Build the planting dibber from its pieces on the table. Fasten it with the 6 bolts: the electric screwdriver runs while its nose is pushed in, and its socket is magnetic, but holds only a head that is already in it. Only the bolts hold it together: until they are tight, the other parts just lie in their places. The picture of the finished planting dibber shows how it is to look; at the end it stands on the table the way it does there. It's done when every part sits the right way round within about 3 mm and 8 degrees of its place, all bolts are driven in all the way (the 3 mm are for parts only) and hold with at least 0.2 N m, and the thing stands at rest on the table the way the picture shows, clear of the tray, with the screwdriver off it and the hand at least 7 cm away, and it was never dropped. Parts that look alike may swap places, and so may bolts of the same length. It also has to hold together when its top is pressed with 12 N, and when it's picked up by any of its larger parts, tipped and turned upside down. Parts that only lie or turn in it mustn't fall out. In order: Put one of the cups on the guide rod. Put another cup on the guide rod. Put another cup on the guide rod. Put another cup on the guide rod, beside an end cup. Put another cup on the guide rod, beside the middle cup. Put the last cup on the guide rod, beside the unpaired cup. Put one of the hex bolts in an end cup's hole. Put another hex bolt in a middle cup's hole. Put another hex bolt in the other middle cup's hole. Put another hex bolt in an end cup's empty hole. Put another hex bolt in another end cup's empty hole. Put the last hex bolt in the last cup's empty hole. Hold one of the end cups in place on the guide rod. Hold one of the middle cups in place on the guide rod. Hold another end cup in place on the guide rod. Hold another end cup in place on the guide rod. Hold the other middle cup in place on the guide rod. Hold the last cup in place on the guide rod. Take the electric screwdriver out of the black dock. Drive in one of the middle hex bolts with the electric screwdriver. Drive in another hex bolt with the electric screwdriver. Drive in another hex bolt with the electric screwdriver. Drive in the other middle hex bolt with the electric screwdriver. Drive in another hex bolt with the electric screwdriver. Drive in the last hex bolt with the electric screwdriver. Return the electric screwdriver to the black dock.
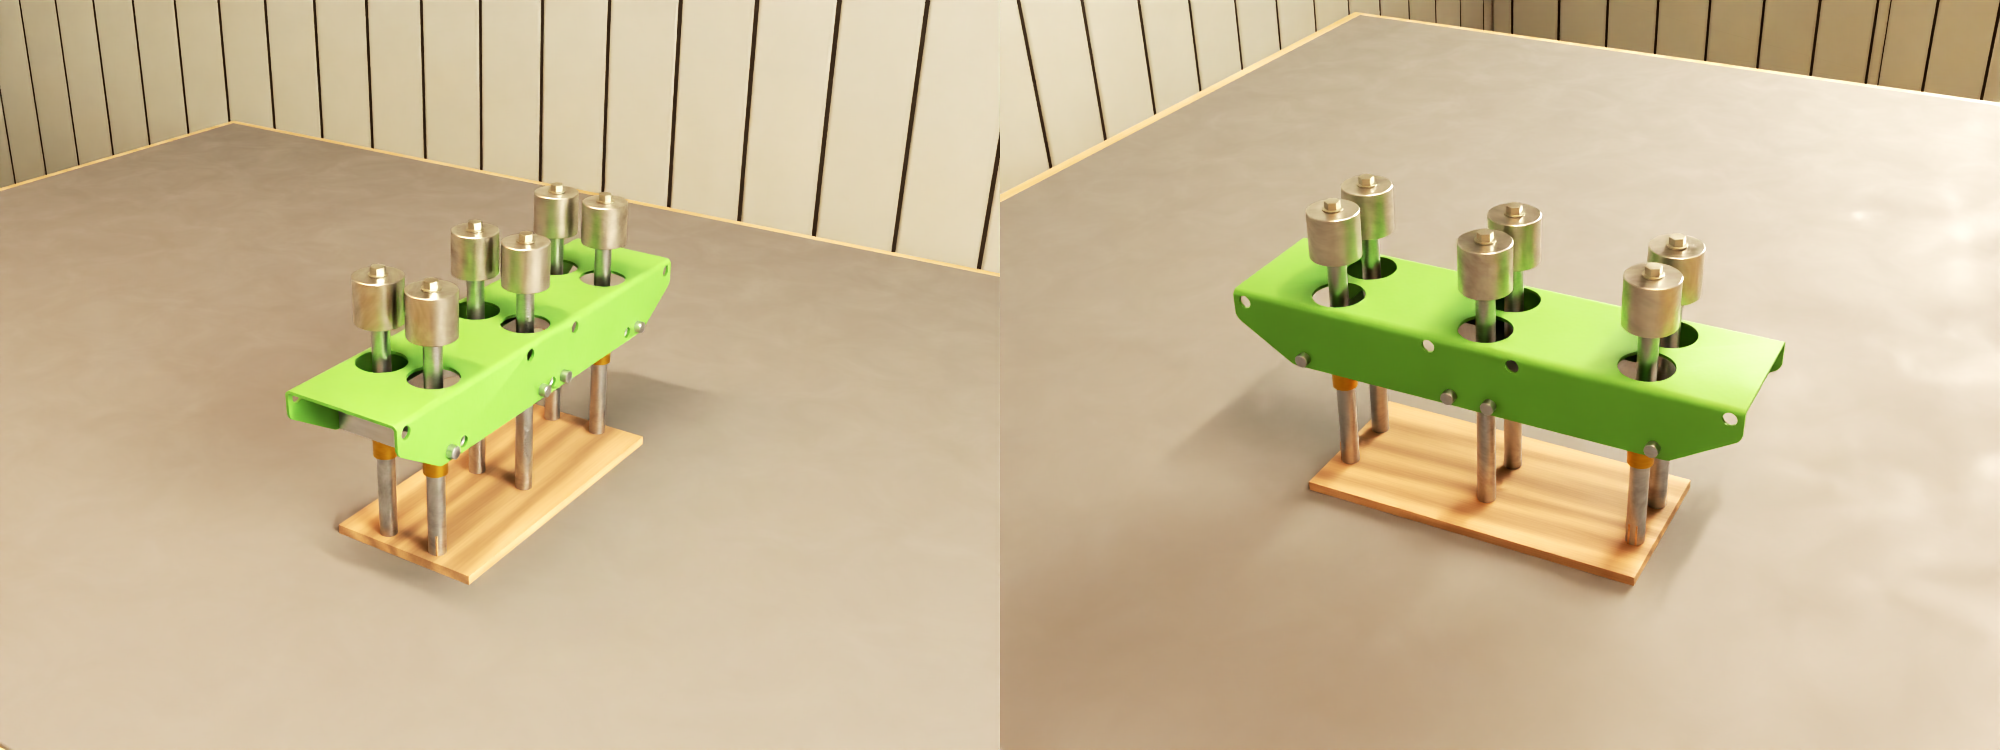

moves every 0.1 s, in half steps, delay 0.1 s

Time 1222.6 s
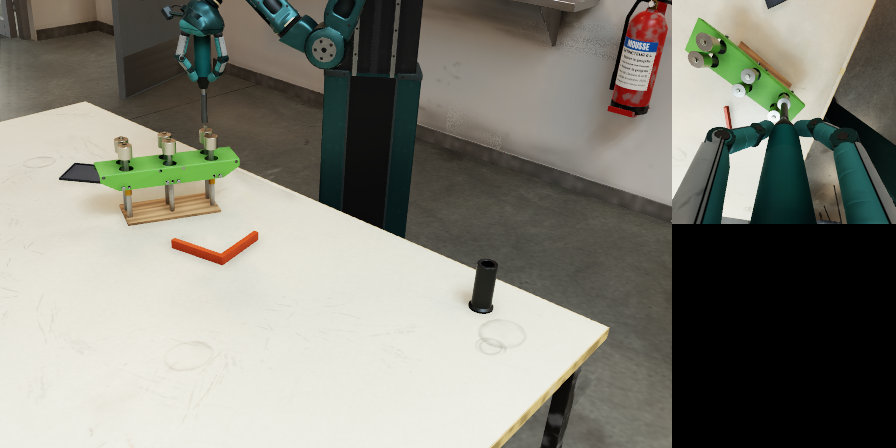C527 R437623662500600499584501555025t500478652i519511652m483510652e504604662

Rt502534479i465467464m532487477
Rt502534479i465467464m532487477
Rt502534479i465467464m532487477
Rt502534479i465467464m532487477
Rt502534479i465467464m532487477
Rt502534479i465467464m532487477
Rt502534479i465467464m532487477
Rt502534479i465467464m532487477
Rt502534479i465467464m532487477
Rt502534479i465467464m532487477
Rt502534479i465467464m532487477
R501498499t502534479i465467464m532487477
R503500497t502534479i465467464m532487477
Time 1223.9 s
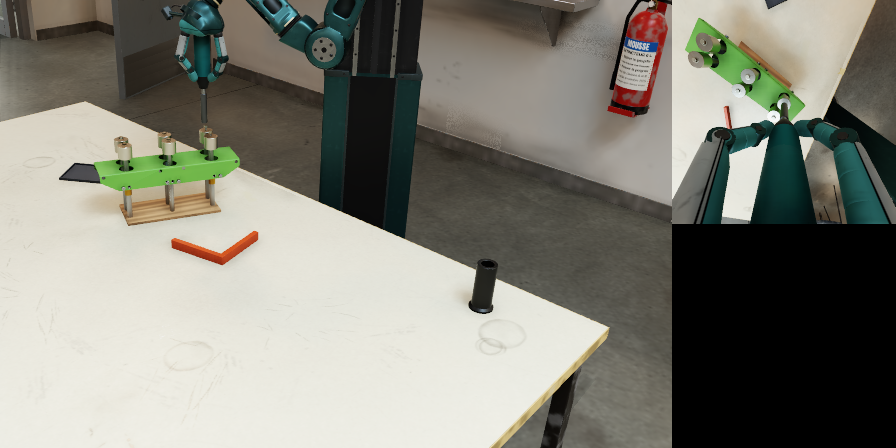C527 R437623662500600499584501555025t500478652i519511652m483510652e504604662

R503502497t502534479i465467464m532487477
R501504499t502534479i465467464m532487477
R501504501t502534479i465467464m532487477
R501502501t502534479i465467464m532487477
